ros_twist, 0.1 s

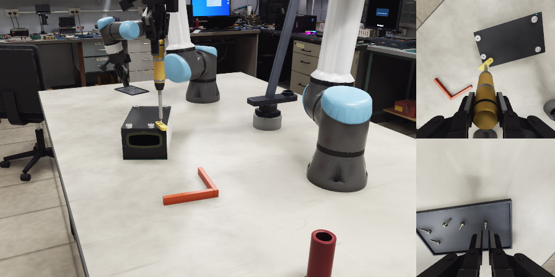R 328 -714 41, -25 -4 -97, 18 -98 -1, 8. L 429 111 323, 0 0 -100, -64 -77 0, 30. Camera 755 1112 471, -40 -84 -36, -91 42 1

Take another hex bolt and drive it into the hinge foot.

right_twist: {linear: {x: 0.000, y: 0.000, z: -0.010}, angular: {x: 0.00, y: 0.00, z: 0.00}}
right_gripper: {position: 0.009}
left_twist: {linear: {x: 0.000, y: 0.000, z: 0.000}, angular: {x: 0.00, y: 0.00, z: 0.00}}
left_gripper: {position: 0.000}
